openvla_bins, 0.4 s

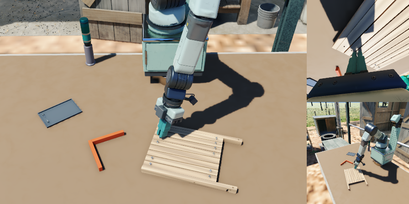R 32 108 1177, -23 83 50, 60 53 -60, 4. Camera 915, 0 -74 -67

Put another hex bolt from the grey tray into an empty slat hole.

126 128 128 128 128 128 0
